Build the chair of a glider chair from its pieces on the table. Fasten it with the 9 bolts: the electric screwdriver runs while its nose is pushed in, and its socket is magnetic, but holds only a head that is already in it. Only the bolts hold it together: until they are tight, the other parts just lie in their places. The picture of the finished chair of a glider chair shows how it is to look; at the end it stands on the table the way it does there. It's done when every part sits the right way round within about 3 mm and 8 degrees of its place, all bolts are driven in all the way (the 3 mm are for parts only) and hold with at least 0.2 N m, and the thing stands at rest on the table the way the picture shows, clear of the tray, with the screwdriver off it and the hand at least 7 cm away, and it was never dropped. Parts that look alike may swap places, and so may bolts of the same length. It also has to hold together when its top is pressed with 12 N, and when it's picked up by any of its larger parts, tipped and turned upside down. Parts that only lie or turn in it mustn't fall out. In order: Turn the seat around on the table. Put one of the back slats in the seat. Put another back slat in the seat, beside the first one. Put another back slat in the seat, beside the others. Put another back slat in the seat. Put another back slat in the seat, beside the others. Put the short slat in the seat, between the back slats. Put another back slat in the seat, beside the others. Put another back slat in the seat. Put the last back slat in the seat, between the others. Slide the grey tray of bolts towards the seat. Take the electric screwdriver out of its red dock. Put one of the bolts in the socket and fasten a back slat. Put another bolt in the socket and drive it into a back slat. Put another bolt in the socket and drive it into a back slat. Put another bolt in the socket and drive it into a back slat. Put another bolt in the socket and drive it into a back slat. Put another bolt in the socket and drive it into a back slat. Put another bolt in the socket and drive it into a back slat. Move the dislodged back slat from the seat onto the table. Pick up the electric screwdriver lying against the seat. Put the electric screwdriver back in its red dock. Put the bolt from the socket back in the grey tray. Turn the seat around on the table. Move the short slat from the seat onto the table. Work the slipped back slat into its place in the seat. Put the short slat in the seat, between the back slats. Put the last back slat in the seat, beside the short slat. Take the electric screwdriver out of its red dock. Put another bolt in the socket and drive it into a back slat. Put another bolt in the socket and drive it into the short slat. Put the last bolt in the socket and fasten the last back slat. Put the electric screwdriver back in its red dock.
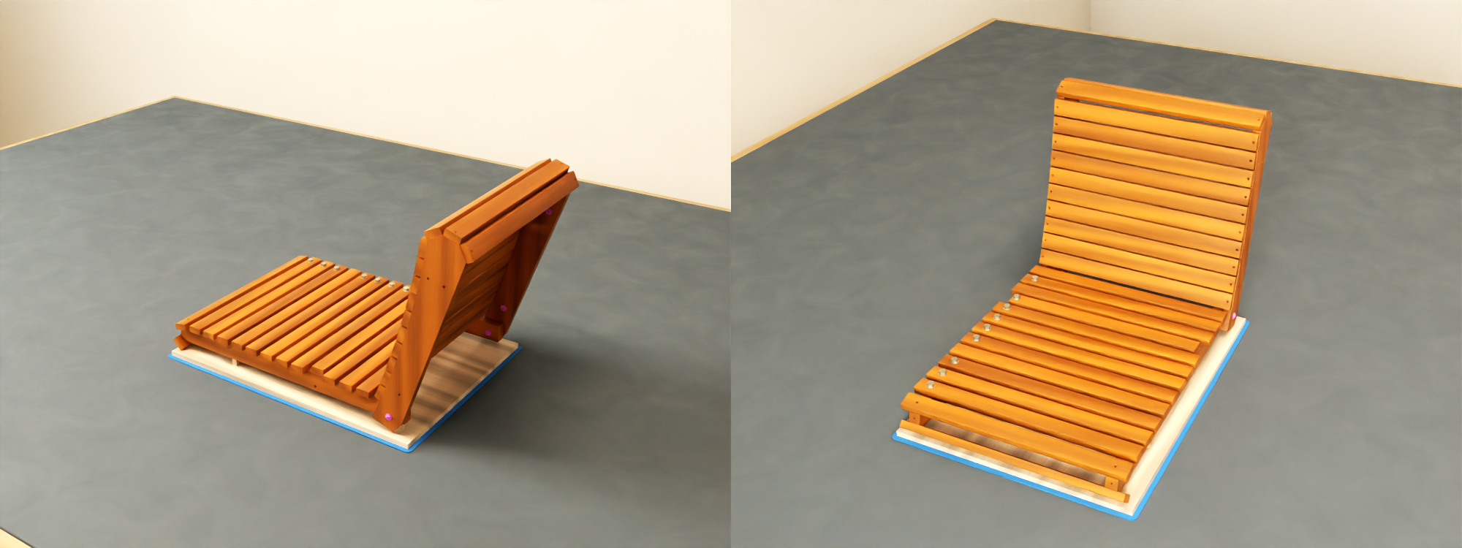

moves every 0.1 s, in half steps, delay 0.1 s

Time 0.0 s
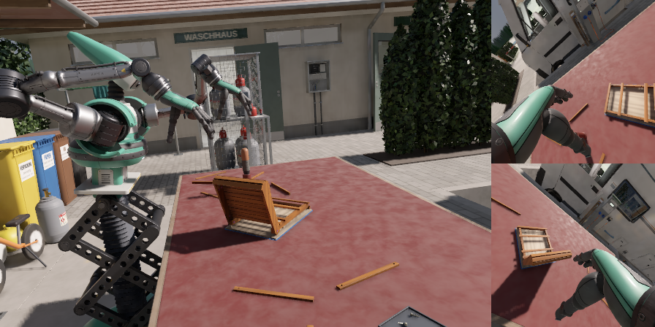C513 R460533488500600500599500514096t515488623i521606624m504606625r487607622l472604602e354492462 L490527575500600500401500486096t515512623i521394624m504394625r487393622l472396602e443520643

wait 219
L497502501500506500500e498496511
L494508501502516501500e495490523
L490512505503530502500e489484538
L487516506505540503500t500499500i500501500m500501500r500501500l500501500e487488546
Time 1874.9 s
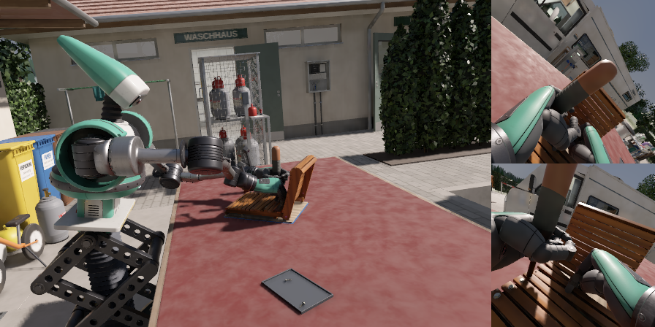C513 R528610555543586527590461482000t512573605i520524611m504541622r488544620l474547608e472544470 L529591561526507404403499474002t518465606i519440608m507457577r491460566l479461560e410593617

Ri500506504m501498497r499508502l498505501
Rt505502502i499504504m501496497r499504502l498502501
hold
Rl497502501
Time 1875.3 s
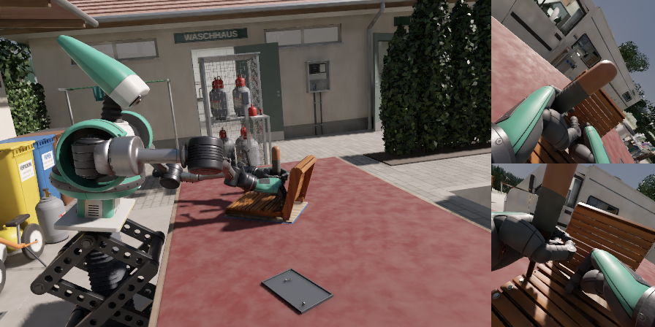C513 R528611555543586527590461482000t513573605i521524611m504540622r488544620l475548608e472544469 L529591561526506404403499474001t518465606i519440608m507457577r491460566l479461560e410593617

Ri498501501l498501501 Lm500500498
Rm501495495 Lm500499497
Ri498502501m501497495r500504501l498502501
Ri498501500m501495495r500501501l498501500
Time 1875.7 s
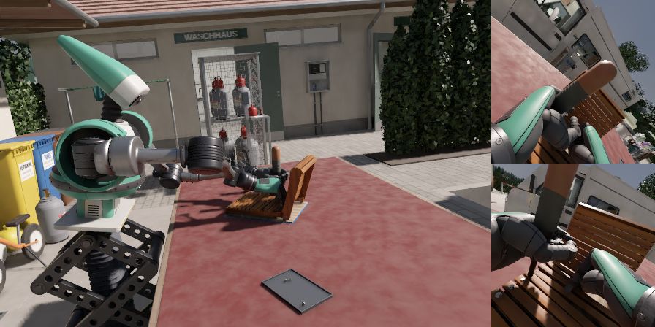C513 R528610555543586527590461483000t513573606i520526613m504541623r488546621l474548609e472544470 L529591561525506403403499474001t518465606i519440608m507457577r491460566l479461560e410593617

Rt505502502i498501501r500501501 L501494503
Ri499504503m501496497r500503501l498502501 L499492502
Ri499503503m501495497r500502501
Rt505502503r500501501l498501501 L500492500
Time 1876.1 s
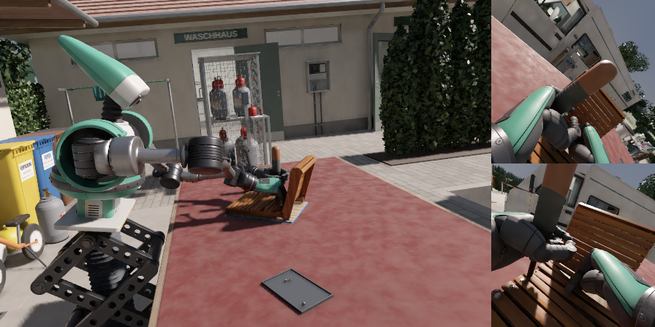C513 R528611555542586527590461483000t512573605i520525613m504542622r488546621l474548609e472544470 L529591561526506404403498474002t518465606i519440608m507457578r491460566l479461560e410593617

Lm500501498
Ri498502501m501497496r499505502l498502500 Lm500500496
Ri498501500m501494495r500502501l499501500
Ri498501501m502494496r500501501
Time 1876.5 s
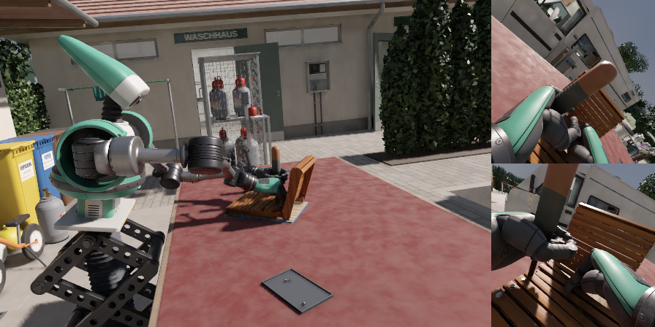C513 R528610555543586527590461483000t512573605i520525613m504542623r488546620l474548609e472544470 L529590561525505403403498474001t518465606i519440608m507457578r491460566l479461560e410593617

Rt505502501i499503503m501495497
hold
Rt505502503
Ri498501500
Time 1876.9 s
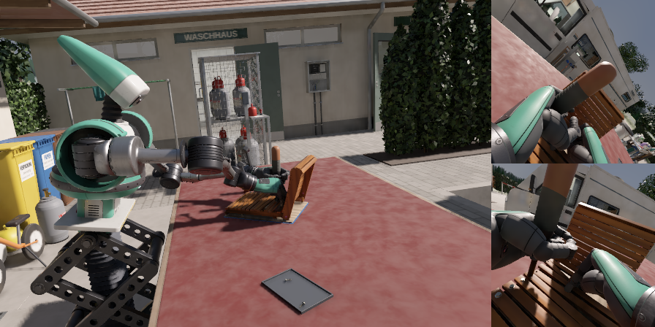C513 R528611555543586527590461483000t513573605i520526614m504541623r488545620l474548609e472544470 L529590561525505403403498474001t518465606i519440608m507457578r491460566l479461560e410593617

Rt505502502
Rt505502502i498503502
hold
hold
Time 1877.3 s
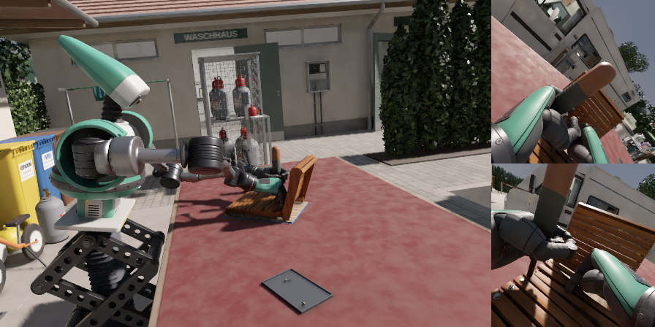C513 R528611555543586527590461482000t513573606i520524611m504540622r488542619l475547608e472544469 L529590561526506403403499474001t518465606i519440608m506457579r491460566l479461560e410593617

Rr500499500
hold
Lm500501498
Lm500499495
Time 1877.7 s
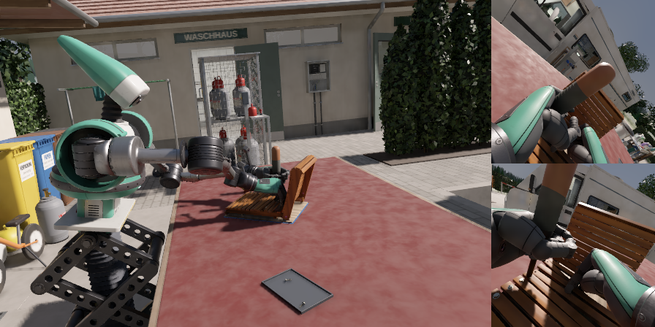C513 R528611555543586527590461482000t513573606i521524611m504540623r488542619l475547608e472544469 L529590561526506404403499474001t518465606i519440608m506457579r491461567l479462560e410592617

Lm500501497
Lm500499496
Rt505502501i499506505m501497497r500503501l497506502 L500500500
Rt504502503i498505504m501495496r500501500l498503501
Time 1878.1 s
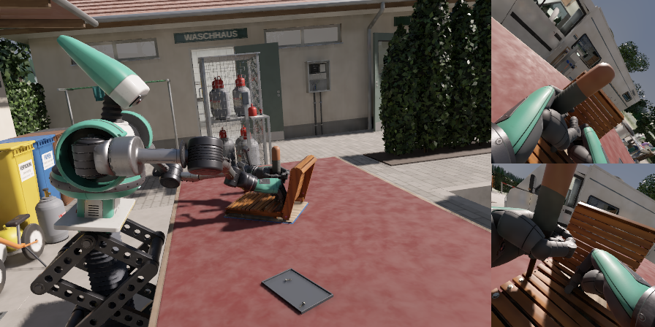C513 R528611555543586527590461482000t513573605i521523611m504541623r489541619l475546608e472544469 L529590561526506404403499474001t518465606i519440608m506458579r491460567l479462560e410592617

Rt504502502m501497496r500502500l498503501
hold
Rt505502500i499506503m501499496r500505501l497505502
Ri499505503m501498497r499504502l498504502 Lm500499495
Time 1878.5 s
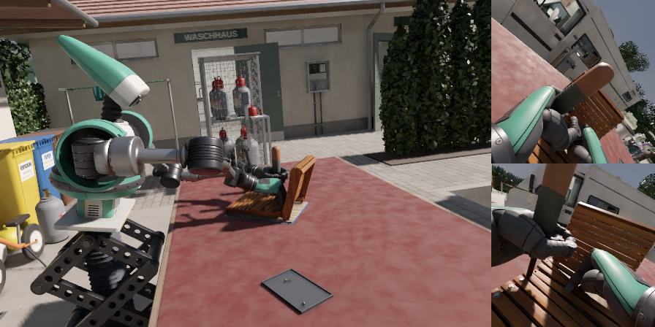C513 R528611555543586527590461482000t513574606i520524612m504540622r489540617l475547608e471544469 L529590561526507404403499474001t518465606i519440608m506457579r490460566l479462560e410592618

Rt505501501i498504504m501496497r499503502l498503502
Rt504501504i498508506m501499498r499506502l497505502 Lm500500495
Ri499506505m501498498r500504502l497506501 Lm500500495
Rt505501502i499504503m501496497r500502501l498503501 Lm500501497
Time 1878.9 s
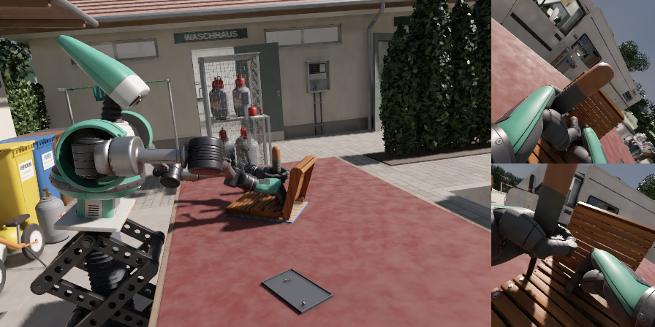C513 R528611555543586527590460482000t513573606i520525612m504541622r489542618l475547608e472545470 L529590561526507404403499474002t518465606i519440608m506457579r490460566l479461560e410592618

Rt505502500l497505502 Lm500499496
Ri499505503m501498497r500504501l497505502
Ri498504503m501495496r500502502l498503502 Lm500499496
Ri499506504m501498497r499506502l498504502 Lm500500498
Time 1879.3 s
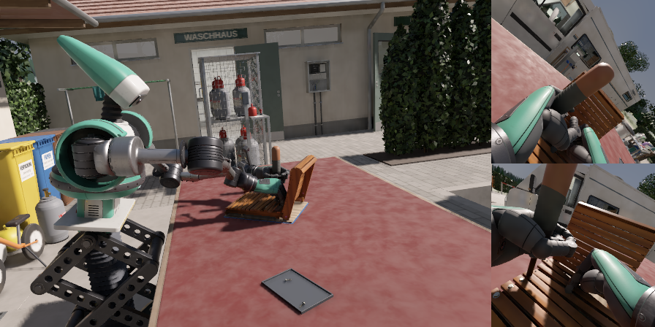C513 R528611555543586527590461482000t513574606i520524611m504541622r489540617l475546607e472545469 L529590561526507404403499474001t518465606i519440608m506457579r490460567l479462560e410592618

Rt505501502i498505504m501496497r499503502l497503502 Lm500499495
Ri499507505m501499497r499507502l498505502
Rt505500504i498505504m501495496r499503502l498503502 Lm500499495
Rt505501502i499506505m501496497r499503502l497505502 Lm500499496
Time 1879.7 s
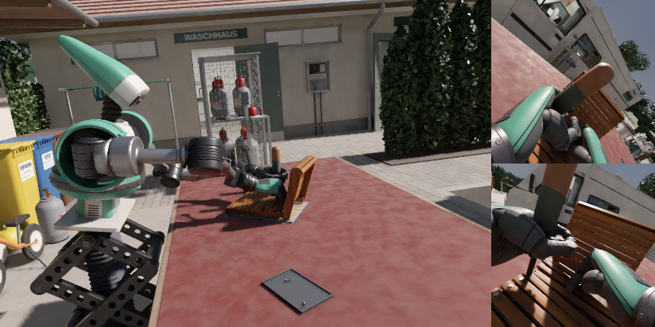C513 R528611555543586527590461482000t513574606i519524611m504541622r489540618l475546608e471545469 L529590561526508404403499474001t518465606i519440608m506457579r490460566l479461560e410592618

Rt505501502i499507505m501498497r499505502l497506501
Rt505502500i499505503r500503501l497504501
Rt504502501i499504503m501495496r500500501l498502501
Rt504502502r500501501l497502502
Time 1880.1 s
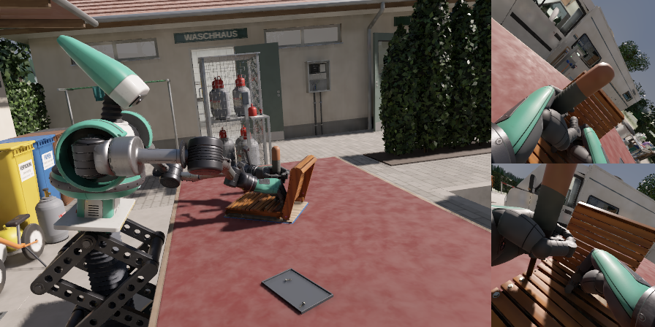C513 R528611555543586527590461482000t513573606i520523611m504540621r489542618l475547607e472545469 L529590561526507404403499474002t518465606i519440608m506457579r490460566l479462560e410592618

Ri499506505m501498498r500503501l497503502 Lm500500495
Ri498505504m501496497r500501501l497503502
Ri498506504m501498497r500503501l497504501
Ri498504503m501496496r500501501l497503501 Lm500499495
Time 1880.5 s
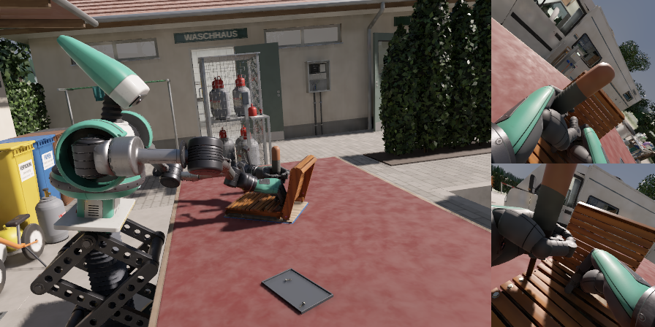C513 R528611555543586527590461482000t514573606i520524611m504540622r489541618l475546608e472545470 L529590561526507404403499474001t518465606i519440608m506457579r490460567l479462560e410592618

Lm500499495
Ri499505504
Ri499505504m501498497r499504501l498504502
Ri499505504m501496497r499504502l498504502 Lm500501497
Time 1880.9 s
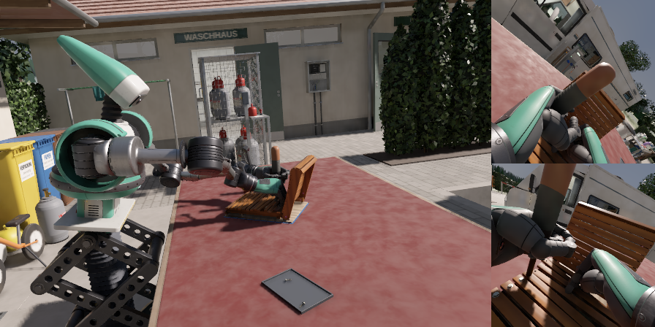C513 R528611555542586528590461482000t513573606i520523611m504540622r490538617l475545607e472545469 L529590561526508404403499474002t518465606i519440608m506457579r490460567l479462560e410592618

Rr499504502l498504502 Lm500499495
Ri498505504m501497497r499504501l498504502
Rm501496496r500502501l498503502 Lm500499496
Lm500499495
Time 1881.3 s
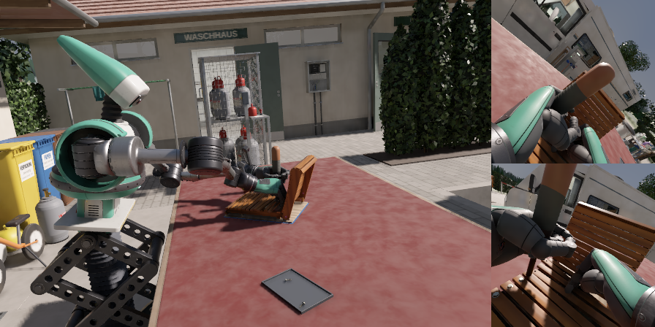C513 R528611555543586528590461482000t513573606i520524611m504540622r489540618l475546608e471545469 L529590561526507404403499474001t518465606i519440608m506457579r490460566l479462560e410592618

Rt505502501i499504503
Rm501498497r499504501l498504501
Ri499505503m501496496r499505501l498505501 Lm500501498
Rt504501502i499505504m501498497l498504501
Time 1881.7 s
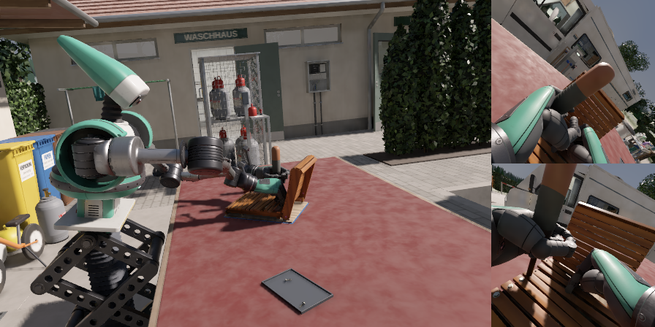C513 R528611555543586527590461482000t513574606i520524611m504541622r489538618l475546608e472545469 L529590561526507404403499474001t518465606i519440608m506457579r490460566l479462560e410592618

Rt504501502m501496497l498506501 Lm500499495
Rr500502501l497504502 Lm500499496
Rm501498497r500504502 Lm500499496
Ri498503503m501495497r500501501l498502502
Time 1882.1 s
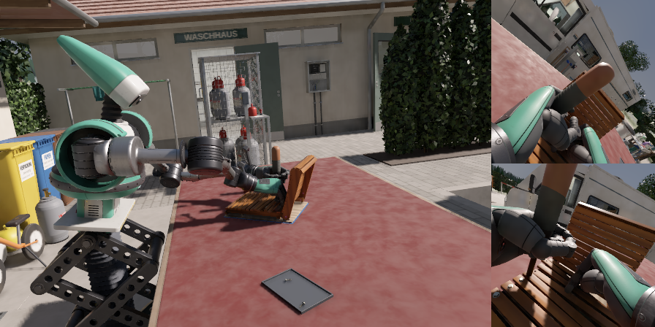C513 R528611555543586527590461482000t513574606i520524612m504541622r489540618l475547607e472545469 L529590561525507404403499474001t518465606i519440608m506458579r490460566l479461560e410592618

Ri499505503m501498497r499505502l498503501 Lm500499496
Ri498503502m501495496r499502501
Rm501495496
Rl498503502 Lm500500498
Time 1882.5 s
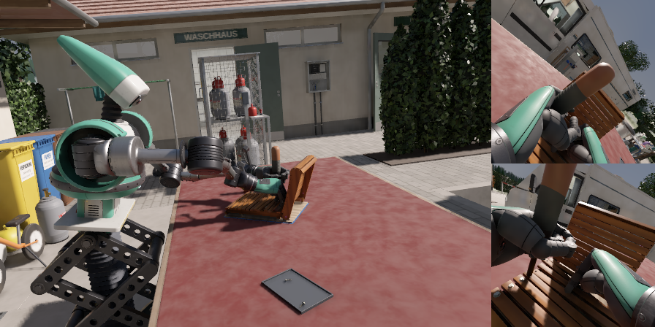C513 R528611555542586528591461482000t513573605i521524611m504541622r489539618l475546607e472545469 L529590561526507404403499474001t518465606i519440608m506458579r490460567l479462560e410592618

Ri499505504m501496496r500503501l498504502 Lm500499496
Ri499504504m501495496r500501501l498503502
hold
Rm501496496 Lm500499495
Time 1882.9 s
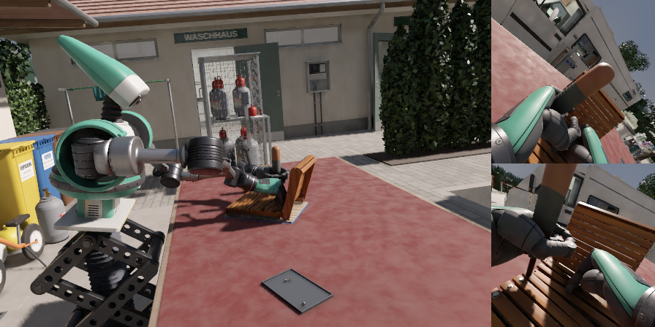C513 R528611555542586528590461482000t513573606i520525612m504540623r489540618l474546608e472544469 L529590561525507404403499474001t518465606i519440608m506457579r490460567l479461560e410592618

Rt505502501r500503501l498503501
Rt505501502m501497495r500503500 Lm500500495
Rt505502502i499501501m501495496r500501500l498502501 Lm500499495
Rt505501502 Lm500499495
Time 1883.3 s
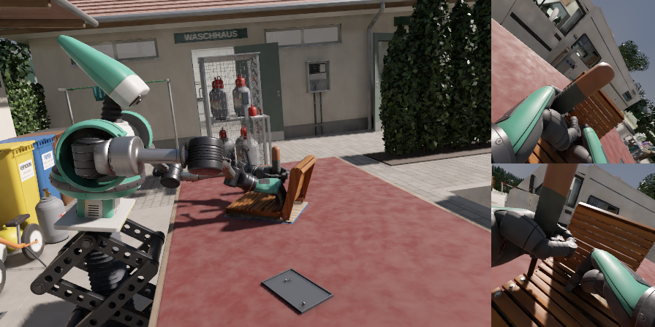C513 R528611555543586528590461482000t513573606i520526613m504541622r489540618l474547608e472545469 L529590561525507404403499474001t518465606i519440608m506457579r490460567l479461560e410592618

Rt505502501 Lm500500498
Rt505502501i498502501 Lm500499495
hold
Ri498503502 Lm500499495
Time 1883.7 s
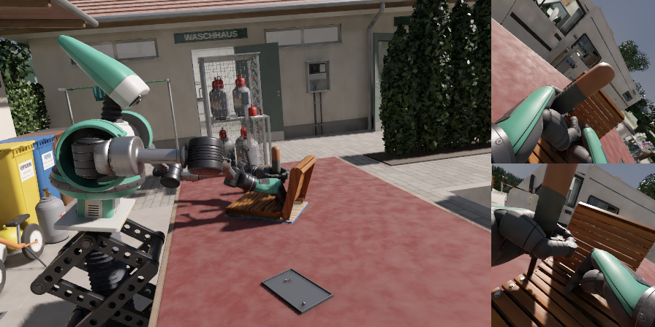C513 R528611555543586528590461482000t513573606i520524611m504540623r489540618l475546608e471545469 L529590561525507404403499474001t518465606i519440608m506457579r490460567l479462560e410592618

Rt504501503i498505504m501497496r499504501l498504501
Rt505502502m501498496
Rm501497496l497506501 Lm500501497
Ri499503503m501495496r500501501l498502501 Lm500501497
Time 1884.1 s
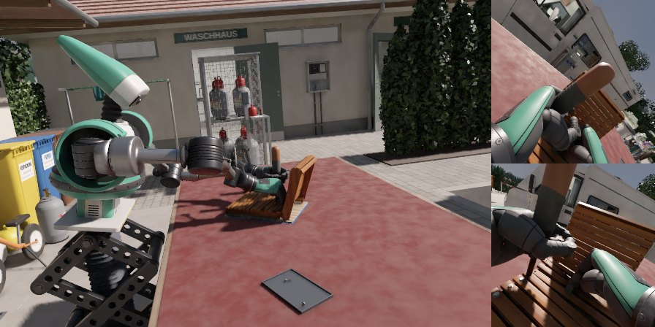C513 R528611555543586527590461482000t513573606i520524612m504541623r489541618l475547608e472545469 L529590561525507404403499474002t518465606i519440608m506457579r490460567l479462560e410592618

Ri499504503m501497497r500503501l497503501 Lm500499495
Ri499502501m501495496r500500501l497502502 Lm500500498
Rt505502500 Lm500499496
Rt505502501i499503503 Lm500500498
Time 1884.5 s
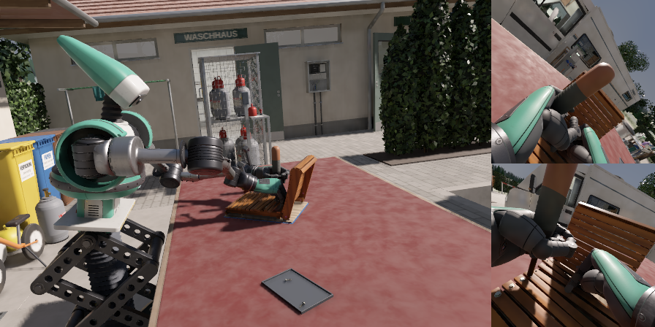C513 R528611555542586528590461482000t513574606i520524612m504541622r489540617l475547608e472545469 L529590561525507404403499474001t518465606i519440608m506458579r490460566l479461560e410592617

Rt505502502r500501501 Lm500499496
Rt504501502 Lm500500498
Lm500499496
Ri498502501 Lm500500498
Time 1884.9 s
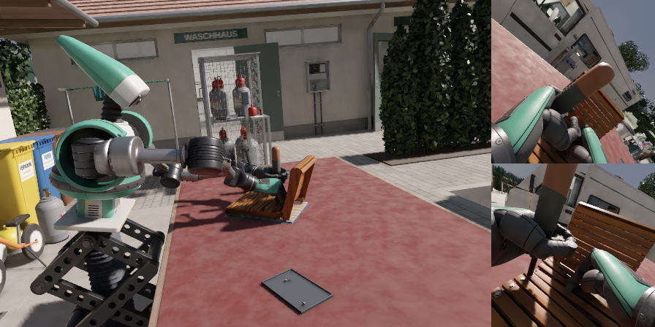C513 R528611555542586528591461482000t513573606i521526613m504541623r489540618l474547609e472545469 L529590561525507404403499474001t518465606i519440608m506458580r490460566l479462560e410592617

Rt505502502
Lm500499496
Rt505502501l498503501
Rt505502501i499506504m501498496r499505501l498504501 Lm500499496
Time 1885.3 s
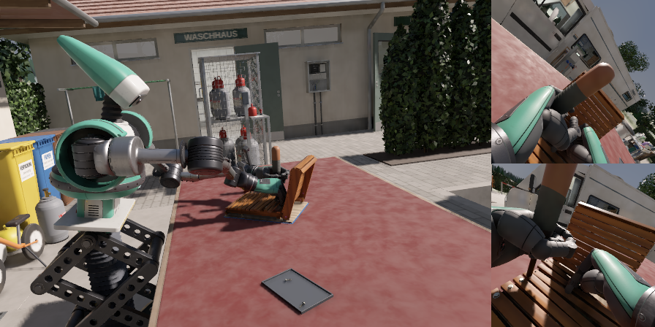C513 R528611555542586528590461482000t513573606i520523611m504540622r489539618l475546608e472544469 L529590561525507404403499474001t518465606i519440608m506458579r490460566l479461560e410592617

Rt505501502
Ri498505504m501495496r499503501l498503502
Rt504501503i498506505m501498497r499505502l497505502
Ri498505505m501496498r500502502l497503502
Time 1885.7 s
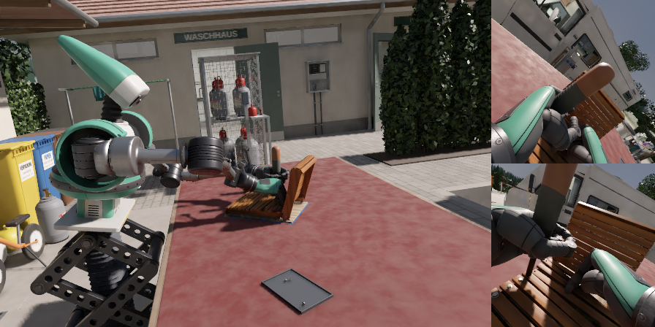C513 R528611555543586527590461482000t513573605i521523610m504540621r489540617l475545607e471545469 L529590561526507404403499474001t518465606i519440608m506457580r490460566l479462560e410592618

Rt504502501r500501501 Lm500501497
Ri498503503m501496497l498502501 Lm500500495
hold
hold
